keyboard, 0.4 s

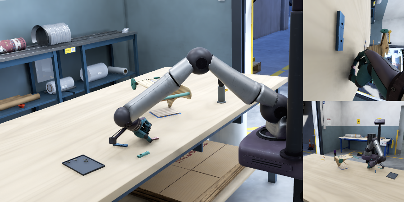R -42 620 1519, 66 72 21, -30 -1 95, 3, tips 18 34 106, 19 59 108, 7 44 68, -10 40 60, -21 40 55. Base. Camera 622, -2 28 96, 100 6 0

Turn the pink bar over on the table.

> a1 r13 s3 k3 q1 j7 x2 middle 0 0 -4 ring 0 1 -1 little -1 1 -3
